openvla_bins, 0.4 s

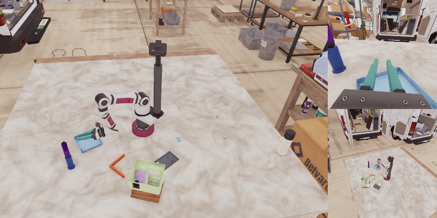R -581 196 1663, -97 22 -7, -19 -58 79, 25. Camera 1292, 3 -78 -63

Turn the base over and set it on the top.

152 126 135 125 173 162 91
